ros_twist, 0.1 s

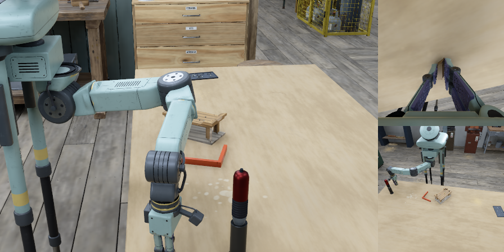R 526 -456 23, 2 5 -100, -34 -94 -5, 14. Base. Camera 518 -1359 760, 6 91 -41, 100 -7 0

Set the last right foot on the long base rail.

twist: {linear: {x: -0.002, y: -0.010, z: -0.008}, angular: {x: 0.55, y: -0.25, z: -0.08}}
gripper: {position: 0.013}
cmd_vel: {linear: {x: 0.000, y: 0.000}, angular: {z: 0.00}}
